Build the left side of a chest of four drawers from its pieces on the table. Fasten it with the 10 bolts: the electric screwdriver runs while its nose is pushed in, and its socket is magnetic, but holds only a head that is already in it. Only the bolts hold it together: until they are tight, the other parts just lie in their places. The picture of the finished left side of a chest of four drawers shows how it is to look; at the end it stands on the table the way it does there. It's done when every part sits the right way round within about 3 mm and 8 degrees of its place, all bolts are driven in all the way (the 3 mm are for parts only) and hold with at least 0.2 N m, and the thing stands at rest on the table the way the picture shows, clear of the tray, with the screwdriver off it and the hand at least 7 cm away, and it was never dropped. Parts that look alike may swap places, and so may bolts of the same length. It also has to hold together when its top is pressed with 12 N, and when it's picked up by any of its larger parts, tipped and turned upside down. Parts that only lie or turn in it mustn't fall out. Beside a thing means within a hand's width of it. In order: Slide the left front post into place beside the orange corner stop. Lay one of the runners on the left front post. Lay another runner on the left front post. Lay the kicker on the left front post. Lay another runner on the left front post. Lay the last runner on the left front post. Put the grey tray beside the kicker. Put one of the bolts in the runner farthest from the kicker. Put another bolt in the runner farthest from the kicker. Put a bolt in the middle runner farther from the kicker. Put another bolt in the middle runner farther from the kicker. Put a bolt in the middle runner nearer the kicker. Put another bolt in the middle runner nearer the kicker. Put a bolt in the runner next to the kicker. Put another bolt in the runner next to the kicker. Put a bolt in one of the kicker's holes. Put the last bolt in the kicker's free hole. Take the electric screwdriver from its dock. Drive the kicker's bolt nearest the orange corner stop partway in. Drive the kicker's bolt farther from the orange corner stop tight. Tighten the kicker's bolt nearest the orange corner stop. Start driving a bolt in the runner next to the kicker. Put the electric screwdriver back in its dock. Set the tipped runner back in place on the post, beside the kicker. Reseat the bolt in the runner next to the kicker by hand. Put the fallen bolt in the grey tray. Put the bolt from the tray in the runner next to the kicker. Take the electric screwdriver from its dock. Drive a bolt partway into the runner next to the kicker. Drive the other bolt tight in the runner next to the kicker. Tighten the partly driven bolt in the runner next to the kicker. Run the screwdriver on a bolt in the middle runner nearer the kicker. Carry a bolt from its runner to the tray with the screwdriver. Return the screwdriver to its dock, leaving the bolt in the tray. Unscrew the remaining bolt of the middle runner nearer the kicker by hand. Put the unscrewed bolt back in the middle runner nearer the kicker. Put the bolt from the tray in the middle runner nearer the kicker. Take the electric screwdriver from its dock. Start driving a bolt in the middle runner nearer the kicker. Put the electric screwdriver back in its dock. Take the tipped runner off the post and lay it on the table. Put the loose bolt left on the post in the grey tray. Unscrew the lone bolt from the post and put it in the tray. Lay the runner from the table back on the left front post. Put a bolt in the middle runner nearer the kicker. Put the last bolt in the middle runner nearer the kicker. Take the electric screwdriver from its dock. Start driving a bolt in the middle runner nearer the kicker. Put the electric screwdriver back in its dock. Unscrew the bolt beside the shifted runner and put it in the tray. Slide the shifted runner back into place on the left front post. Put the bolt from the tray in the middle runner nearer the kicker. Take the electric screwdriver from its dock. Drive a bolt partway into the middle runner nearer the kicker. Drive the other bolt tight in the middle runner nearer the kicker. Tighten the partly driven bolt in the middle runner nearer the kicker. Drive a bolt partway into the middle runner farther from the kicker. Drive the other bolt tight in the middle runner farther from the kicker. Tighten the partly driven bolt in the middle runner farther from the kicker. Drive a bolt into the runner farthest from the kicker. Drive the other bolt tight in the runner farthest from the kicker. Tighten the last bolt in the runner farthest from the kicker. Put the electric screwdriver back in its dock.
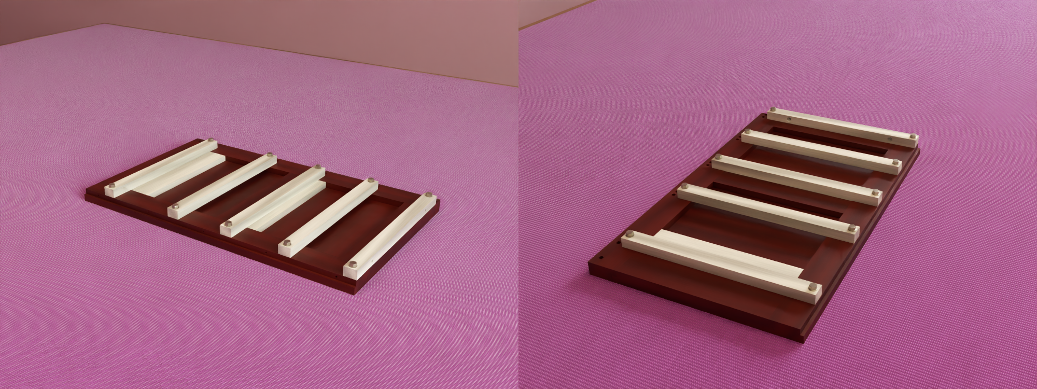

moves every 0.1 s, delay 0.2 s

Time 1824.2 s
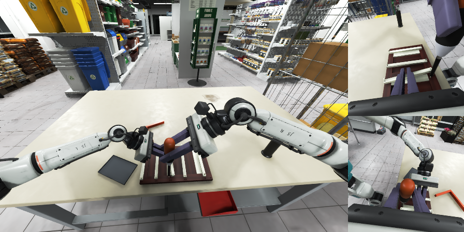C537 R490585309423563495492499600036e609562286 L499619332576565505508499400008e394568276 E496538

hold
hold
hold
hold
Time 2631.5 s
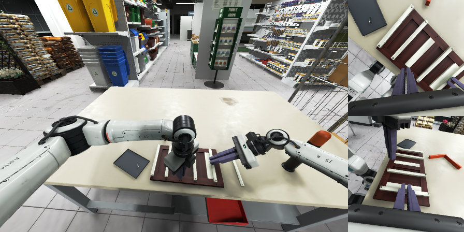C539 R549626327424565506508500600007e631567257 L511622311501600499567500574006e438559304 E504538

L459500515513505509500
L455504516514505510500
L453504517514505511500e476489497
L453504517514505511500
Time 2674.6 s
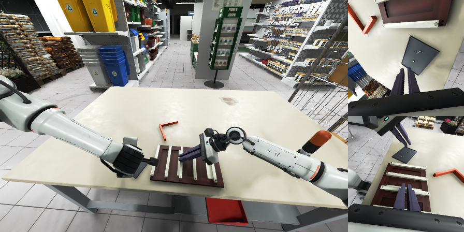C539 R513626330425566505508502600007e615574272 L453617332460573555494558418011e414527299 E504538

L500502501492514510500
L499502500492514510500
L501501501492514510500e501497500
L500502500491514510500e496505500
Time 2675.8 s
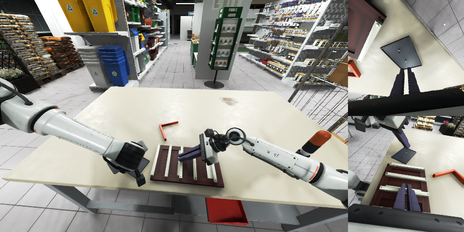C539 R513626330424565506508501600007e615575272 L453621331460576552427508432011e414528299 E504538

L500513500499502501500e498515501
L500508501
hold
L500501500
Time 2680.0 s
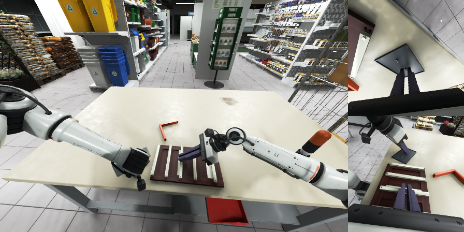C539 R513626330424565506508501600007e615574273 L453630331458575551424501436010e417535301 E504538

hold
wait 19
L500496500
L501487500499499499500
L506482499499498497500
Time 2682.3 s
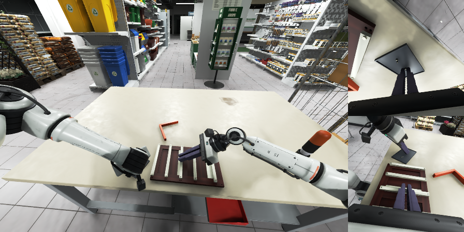C539 R513626330424565506508501600007e615574273 L453630331459576551424502435006e417535301 E504538

L512484496498497494500
L519490493497495489500
L526496491496493485500
L529500491496492484500
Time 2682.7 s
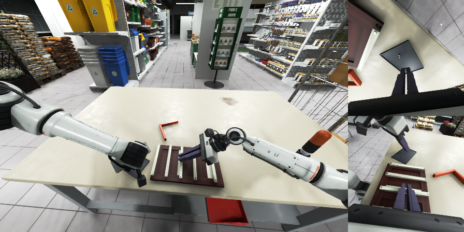C539 R513626330424565506508501600007e615574272 L455623330461579548425504434006e415531300 E504538

L530501491495492483500
L530500490494492483500
L530498489494491484500
L530498489493491485500
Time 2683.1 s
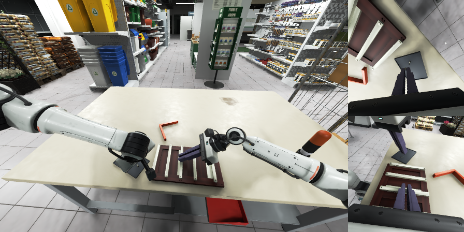C539 R513626330424565506508501600007e615574272 L467622326476589540436516425006e412532299 E504538

L530499490493491484500
L530499490492491484500
L530499489492491485500e500505500
L531499489491490486500
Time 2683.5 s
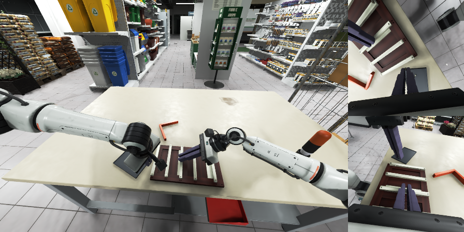C539 R513626330424565506508501600007e615574272 L480620322493596529452522415006e411535298 E504538

L531499488490490486500
L531499489490491487500
L531497489490491487500
L531497489489491487500
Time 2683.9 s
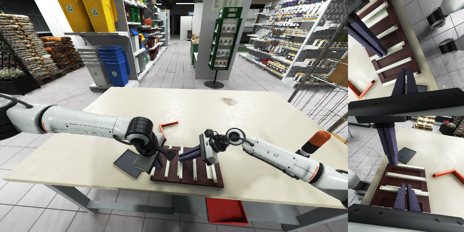C539 R513626330424565506508501600007e615575272 L494620318511598516470519406006e411539299 E504538

L530498489488491488500
L527499491490491489500
L522501493492493491500
L514507495494496494500
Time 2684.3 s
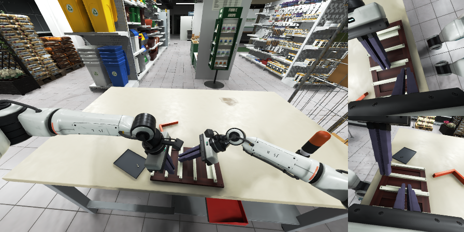C539 R513626330424565506508501600007e615575272 L507618313528596503486507401006e413544299 E504538

L506511498
L501510500
L500506500
L500503500
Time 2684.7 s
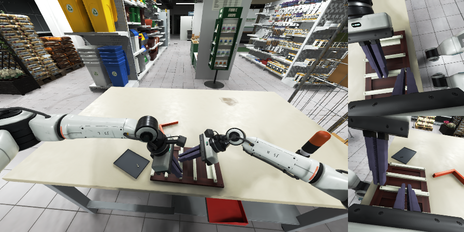C539 R513626330424565506508501600007e615575272 L513620311537593497494499400006e414548299 E504538

L500502500
hold
L500501501
hold
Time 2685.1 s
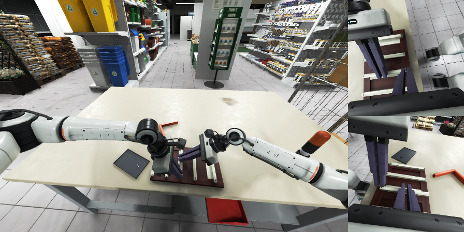C539 R513626330424565506508501600007e615575272 L513622311537593497493499400006e414549299 E504538

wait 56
L499502500
L499505501
L499506501
L500505501
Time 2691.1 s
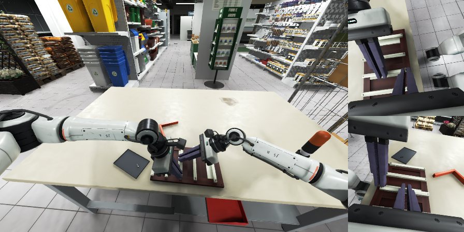C539 R513626330424565506508501600007e615575272 L513622311537593497493499400006e414549299 E504538

hold
L500504501
L500505501
hold
L500505501500499500500
L500505500
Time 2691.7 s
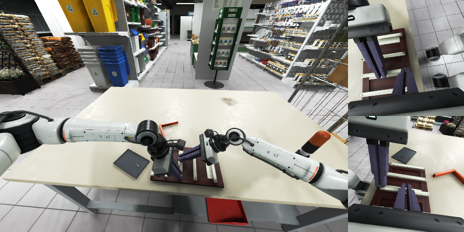C539 R513626330424565506508501600007e615575272 L513624311537593497493499400006e414550299 E504538

hold
L501505500499500499500
L500505501499500497500
L500503501499500493500
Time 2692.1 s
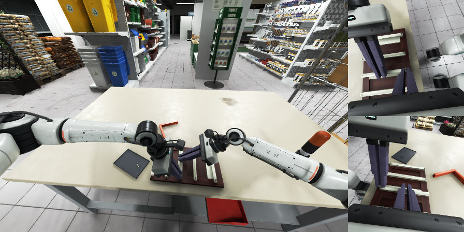C539 R513626330424565506508501600007e615575272 L513624311538593498494500400006e413550299 E504538

L500503500499500490500e483507490
L500503500499500488500
L500503500499500487500
L500503501499500487500
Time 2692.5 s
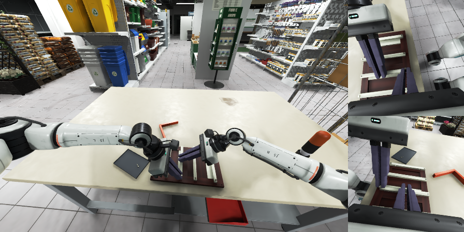C539 R513626330424565506508501600007e615575272 L513624311547588496494499400006e408553296 E504538

L499502501499500488500
L499502501499500492500
L499502501499500495500
L499501501500500498500
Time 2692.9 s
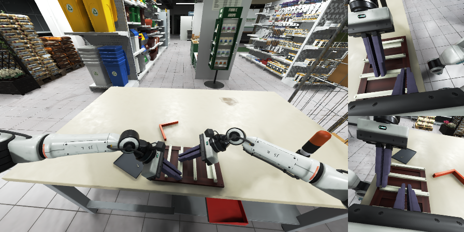C539 R513626330424565506508501600007e615575272 L512625311563577495494499400006e400558289 E504538

hold
L500501501
hold
hold
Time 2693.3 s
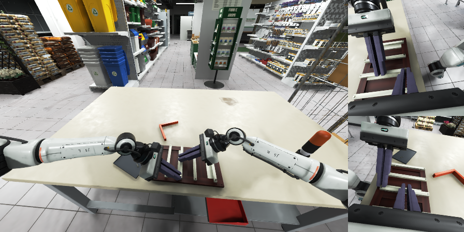C539 R513626330424565506508501600007e615575272 L512625311567574495494499400006e398560287 E504538

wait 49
L500501501500500500514
L500501501500500500505
hold
hold
hold
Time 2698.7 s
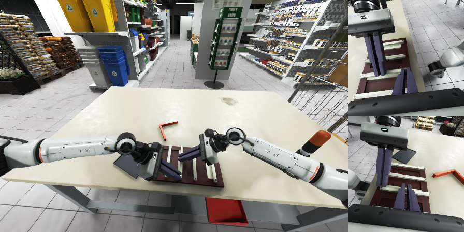C539 R513626330424565506508501600007e615575272 L512625311567574494493499400006e399560287 E504538

L500501500
L499496500
L495489500
L491485502503501502500
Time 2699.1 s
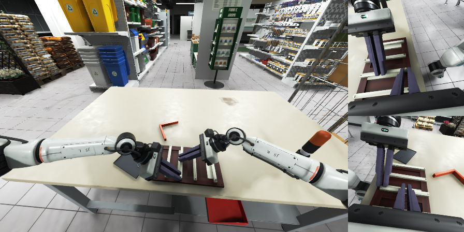C539 R513626330424565506508501600007e615575272 L511625312567574495493499400011e399560287 E504538

L487487504507503506500
L485492505510504509500
L484497506512505510500
L484499506513506511500
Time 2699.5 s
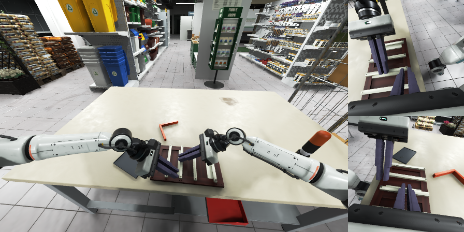C539 R513626330424565506508501600007e615575272 L508620312563577497491504400011e396556286 E504538

L483500507513506511500
L483500507512506512500
L483500506512506512500e504487505
Re499499500 L484500506512506513500
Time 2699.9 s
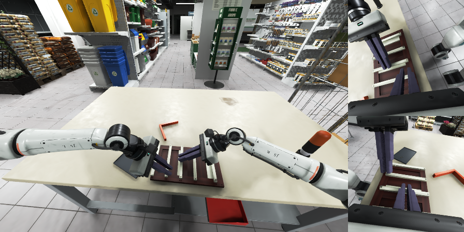C539 R513626330424565506508501600007e615575272 L501619314550586508481520404011e395551287 E504538

L483500507511506513500
L483499507510506513500
L483500505510507514500
L483500506510507515500
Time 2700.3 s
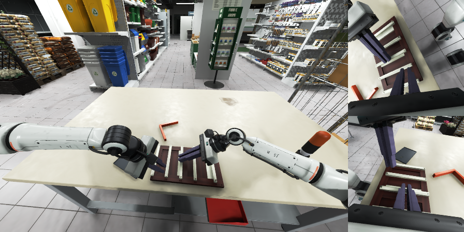C539 R513626330424565506508501600007e615574272 L494619316535592520468532411011e397545289 E504538

L483501506509507515500
L482500506508506515500
L482501506508506515500
L483501506507507515500
